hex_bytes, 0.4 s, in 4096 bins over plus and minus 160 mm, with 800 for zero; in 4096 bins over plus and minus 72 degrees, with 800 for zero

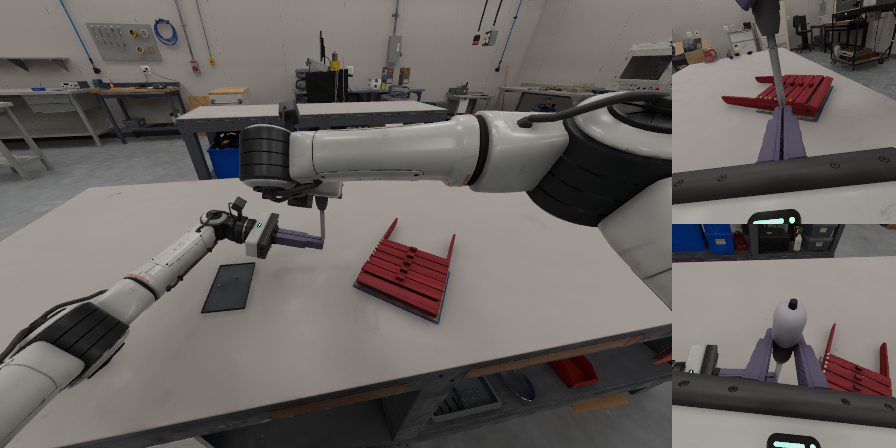R -30 229 455, 17 56 81, 98 0 -21, 30. L -44 371 444, 98 20 -2, -2 0 -100, 2. Base. Camera 459, 0 57 82, 100 0 0

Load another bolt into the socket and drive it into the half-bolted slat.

7DF80B808800800800D8E800800800800800800FFF800800800
